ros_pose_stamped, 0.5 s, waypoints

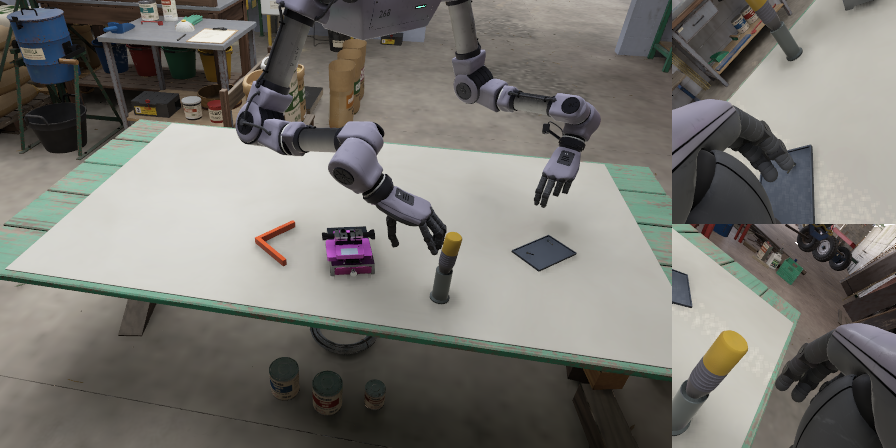R 418 -270 216, 13 11 -99, 75 64 17, 66, tips 14 6 124, 24 87 125, 5 87 125, -14 88 122, -37 87 110. L 428 258 125, -2 1 -100, -25 97 1, 57, tips 15 -11 124, 24 -83 125, 5 -83 126, -11 -40 66, -27 -38 60. Base. Camera 926 -920 827, -62 53 -58, 64 77 1
right_pose: {position: {x: 0.4183, y: -0.2704, z: 0.2161}, orientation: {x: 0.420, y: 0.904, z: 0.078, w: 0.036}}
right_gripper: {position: 0.0657}
right_thumb: {thumb_x: 0.0144, thumb_y: 0.0064, thumb_z: 0.1240}
right_index: {index_x: 0.0241, index_y: 0.0868, index_z: 0.1253}
right_middle: {middle_x: 0.0050, middle_y: 0.0873, middle_z: 0.1255}
right_ring: {ring_x: -0.0144, ring_y: 0.0876, ring_z: 0.1219}
right_little: {little_x: -0.0365, little_y: 0.0875, little_z: 0.1096}
left_pose: {position: {x: 0.4281, y: 0.2582, z: 0.1249}, orientation: {x: 0.127, y: -0.992, z: -0.005, w: 0.011}}
left_gripper: {position: 0.0574}
left_thumb: {thumb_x: 0.0149, thumb_y: -0.0105, thumb_z: 0.1244}
left_index: {index_x: 0.0238, index_y: -0.0828, index_z: 0.1253}
left_middle: {middle_x: 0.0050, middle_y: -0.0830, middle_z: 0.1256}
left_ring: {ring_x: -0.0113, ring_y: -0.0401, ring_z: 0.0661}
left_little: {little_x: -0.0271, little_y: -0.0378, little_z: 0.0596}
base: {forward: 0.0000, left: 0.0000, turn_left: 0.000}

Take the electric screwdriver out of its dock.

right_pose: {position: {x: 0.4179, y: -0.2714, z: 0.2160}, orientation: {x: 0.420, y: 0.904, z: 0.077, w: 0.036}}
right_gripper: {position: 0.0656}
right_thumb: {thumb_x: 0.0145, thumb_y: 0.0064, thumb_z: 0.1240}
right_index: {index_x: 0.0239, index_y: 0.0867, index_z: 0.1253}
right_middle: {middle_x: 0.0050, middle_y: 0.0878, middle_z: 0.1256}
right_ring: {ring_x: -0.0145, ring_y: 0.0877, ring_z: 0.1219}
right_little: {little_x: -0.0370, little_y: 0.0874, little_z: 0.1096}
left_pose: {position: {x: 0.4278, y: 0.2572, z: 0.1248}, orientation: {x: 0.127, y: -0.992, z: -0.002, w: 0.008}}
left_gripper: {position: 0.0571}
left_thumb: {thumb_x: 0.0150, thumb_y: -0.0103, thumb_z: 0.1244}
left_index: {index_x: 0.0238, index_y: -0.0830, index_z: 0.1253}
left_middle: {middle_x: 0.0050, middle_y: -0.0831, middle_z: 0.1256}
left_ring: {ring_x: -0.0114, ring_y: -0.0401, ring_z: 0.0662}
left_little: {little_x: -0.0272, little_y: -0.0379, little_z: 0.0596}
base: {forward: 0.0301, left: 0.0790, turn_left: -0.079}
